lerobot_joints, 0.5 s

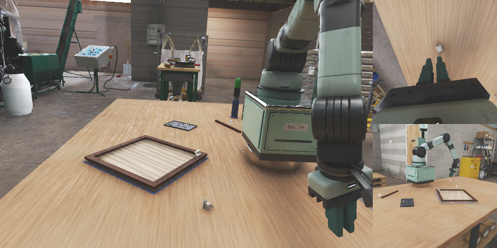R joints -80 56 -3 92 26 42 137, 46 475 83, -28 -6 -96, 94 17 -29, 14. Camera 373 879 396, -4 -96 -29, -100 3 5
{"j1.pos": -80.0, "j2.pos": 56.3, "j3.pos": -2.5, "j4.pos": 91.6, "j5.pos": 26.4, "j6.pos": 41.8, "j7.pos": 136.8, "grip.pos": 14}

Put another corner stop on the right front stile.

{"j1.pos": -74.8, "j2.pos": 63.6, "j3.pos": 1.2, "j4.pos": 81.3, "j5.pos": 25.3, "j6.pos": 51.9, "j7.pos": 130.0, "grip.pos": 14}
